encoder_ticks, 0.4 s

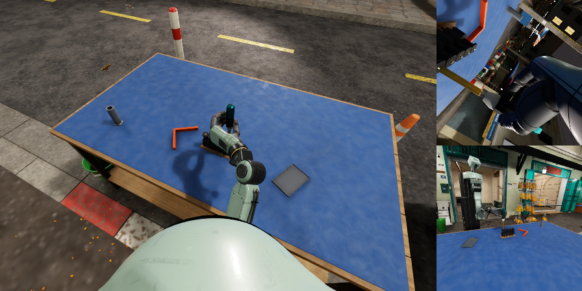R joints 24 -2 130 49 -57 -125, 622 -98 230, 93 -37 -10, 37 93 -3, 23, tips 16 32 149, 27 74 150, 6 74 149, -17 73 146. Torso joints 550. Base. Camera 103 -7 762, 61 -6 -79, -10 -100 0
2321,2024,3528,2604,1399,627,23,16,32,149,27,74,150,6,74,149,-17,73,146,550,0,0,2048

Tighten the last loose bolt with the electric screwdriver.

2326,2023,3517,2611,1398,623,9,21,69,135,27,51,141,6,64,145,-17,68,144,549,0,0,2048
